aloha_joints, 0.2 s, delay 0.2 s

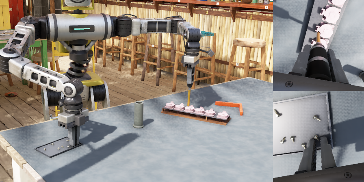R joints 72 26 -91 72 -103 76 -162, 513 -137 18, 0 0 -100, -51 86 0, 10. L joints 84 90 -86 108 -91 88 -117, 349 450 168, 0 0 -100, 70 -71 0, 30. Torso joints 394. Base. Camera 1734 -404 589, -88 37 -29, 38 92 2
[1.472, 1.571, -1.507, 1.887, -1.585, 1.538, -2.049, 0.27, 1.250, 0.445, -1.595, 1.256, -1.801, 1.327, -2.835, 0.09, 0.394, 0.000, 0.000, 0.000]

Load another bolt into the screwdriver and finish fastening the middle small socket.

[1.467, 1.572, -1.510, 1.888, -1.588, 1.530, -2.049, 0.00, 1.246, 0.441, -1.596, 1.248, -1.803, 1.321, -2.839, 0.00, 0.394, 0.000, 0.000, 0.000]
